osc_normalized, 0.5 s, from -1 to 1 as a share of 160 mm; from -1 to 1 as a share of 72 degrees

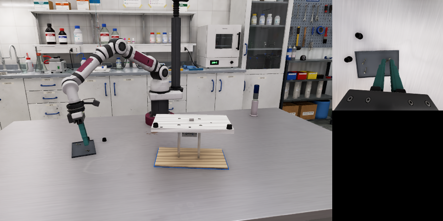R 322 -360 44, 5 17 -98, 99 9 6, 12. Camera 1274 -168 449, -95 15 -28, 16 99 -1

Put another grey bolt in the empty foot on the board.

[-0.089, -0.082, 0.023, -0.033, -0.067, 0.511, 0.70]
